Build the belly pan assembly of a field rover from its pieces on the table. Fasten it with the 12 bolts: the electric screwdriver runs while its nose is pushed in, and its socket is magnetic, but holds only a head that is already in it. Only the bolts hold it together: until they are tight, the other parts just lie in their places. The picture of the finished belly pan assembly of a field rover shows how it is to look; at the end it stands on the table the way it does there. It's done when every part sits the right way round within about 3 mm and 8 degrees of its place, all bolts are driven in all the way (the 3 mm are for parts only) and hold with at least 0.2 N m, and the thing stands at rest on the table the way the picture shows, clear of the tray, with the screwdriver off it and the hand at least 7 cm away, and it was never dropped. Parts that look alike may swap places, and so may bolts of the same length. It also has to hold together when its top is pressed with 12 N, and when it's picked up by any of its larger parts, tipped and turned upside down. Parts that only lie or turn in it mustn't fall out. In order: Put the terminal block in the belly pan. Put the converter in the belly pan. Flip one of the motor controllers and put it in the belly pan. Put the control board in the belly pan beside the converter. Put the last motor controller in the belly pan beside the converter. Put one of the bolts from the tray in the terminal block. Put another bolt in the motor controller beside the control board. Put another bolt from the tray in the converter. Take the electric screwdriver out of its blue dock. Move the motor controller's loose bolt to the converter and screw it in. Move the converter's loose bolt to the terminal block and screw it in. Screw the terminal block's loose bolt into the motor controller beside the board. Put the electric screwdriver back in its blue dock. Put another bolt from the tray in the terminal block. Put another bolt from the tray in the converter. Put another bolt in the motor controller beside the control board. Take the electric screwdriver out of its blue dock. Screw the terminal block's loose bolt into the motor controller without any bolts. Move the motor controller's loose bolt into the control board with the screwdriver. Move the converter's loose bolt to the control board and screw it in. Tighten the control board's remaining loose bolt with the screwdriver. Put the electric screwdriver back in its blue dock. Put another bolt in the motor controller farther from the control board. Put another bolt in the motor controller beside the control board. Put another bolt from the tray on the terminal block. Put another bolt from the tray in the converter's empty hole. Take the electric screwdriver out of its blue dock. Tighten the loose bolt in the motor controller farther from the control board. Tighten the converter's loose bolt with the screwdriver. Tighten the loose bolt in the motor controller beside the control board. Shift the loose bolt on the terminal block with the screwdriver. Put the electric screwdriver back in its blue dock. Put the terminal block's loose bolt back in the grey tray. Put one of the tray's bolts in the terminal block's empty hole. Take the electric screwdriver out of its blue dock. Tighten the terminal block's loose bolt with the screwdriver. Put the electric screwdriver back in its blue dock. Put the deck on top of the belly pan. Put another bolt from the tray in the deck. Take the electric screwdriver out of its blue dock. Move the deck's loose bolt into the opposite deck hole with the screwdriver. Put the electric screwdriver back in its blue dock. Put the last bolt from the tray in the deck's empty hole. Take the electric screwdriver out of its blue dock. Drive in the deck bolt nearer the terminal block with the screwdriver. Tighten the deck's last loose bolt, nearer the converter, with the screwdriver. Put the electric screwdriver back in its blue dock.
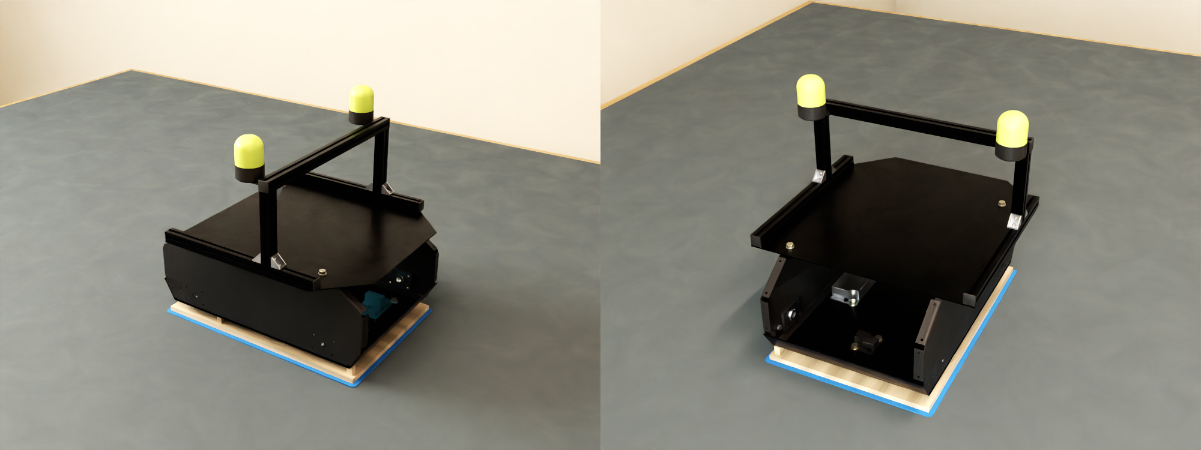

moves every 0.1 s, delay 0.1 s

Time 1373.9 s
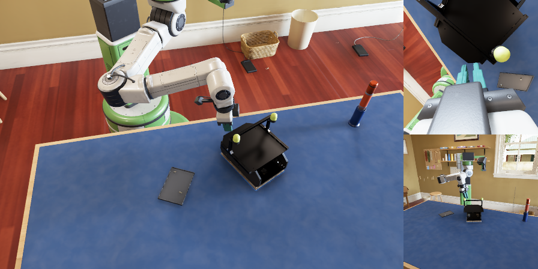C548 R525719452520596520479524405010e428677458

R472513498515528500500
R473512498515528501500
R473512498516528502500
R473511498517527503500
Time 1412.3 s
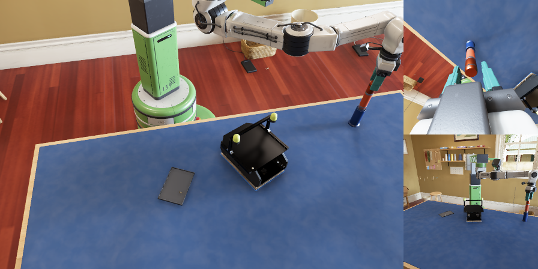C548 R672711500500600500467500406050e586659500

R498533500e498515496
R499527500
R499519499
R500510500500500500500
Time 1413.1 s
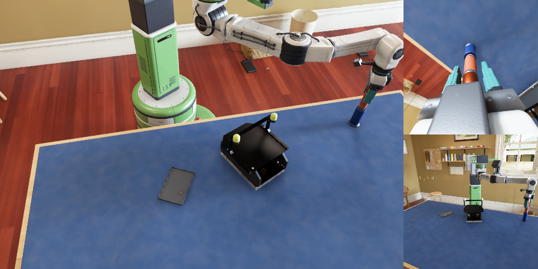C548 R672724500500600500467500406050e586665499

hold
R500499500
R500500500
R500501501
R500503501
R501503500
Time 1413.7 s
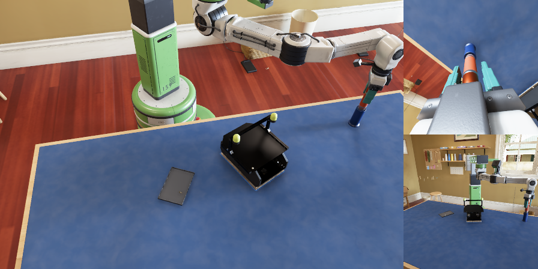C548 R672725500500600500467500406050e586666499

R500503500
R500503500
R500500500
hold
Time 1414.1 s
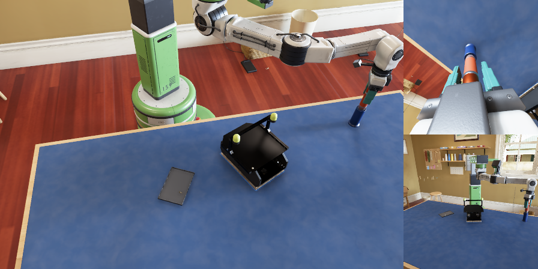C548 R672725500500600500467500406050e586666499

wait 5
R499500500500500500460
R499500500500500500460
R500500500500500500460
hold
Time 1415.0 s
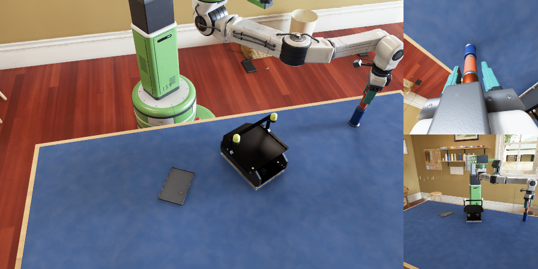C548 R672725500500600500467500406050e586666499

hold
R499500500500500500460
R499500500500500500465
hold
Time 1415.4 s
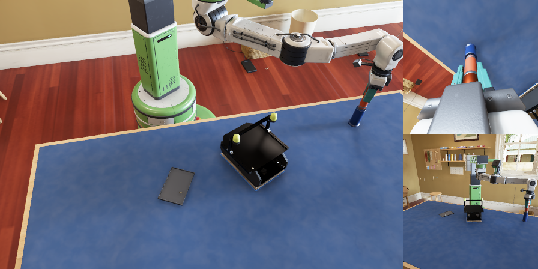C548 R672725500500600501467501406030e586666499

hold
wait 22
R500498500
R500487500
R500472501
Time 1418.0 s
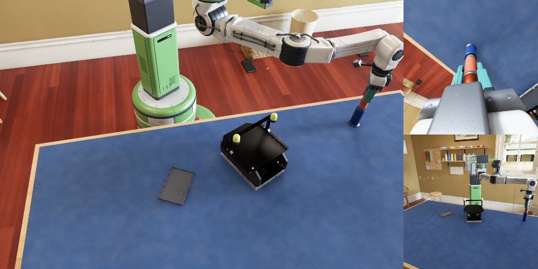C548 R672725500500600501467501406030e586666499

R500455501
R500447501e502471506
R499444499
R496446498
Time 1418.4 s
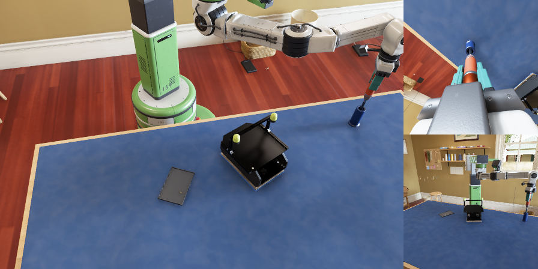C548 R672706500500600500467500406030e586658500

R485453491500503500500
R473462485500506500500e476477478
R463478476500508500500
R458493472501509500500
